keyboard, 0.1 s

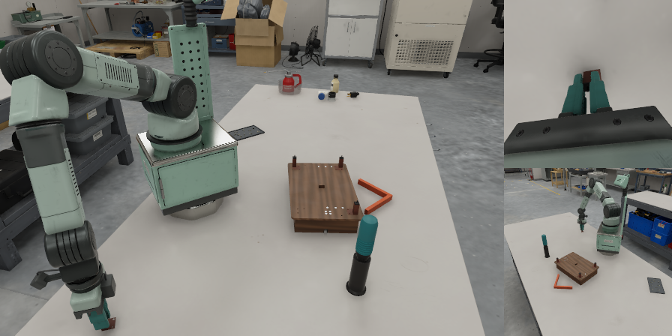R -340 661 464, 0 100 0, -25 0 97, 12. Camera 697, -1 52 85, 100 2 0

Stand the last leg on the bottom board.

> d7 r12 w4 e1 x4
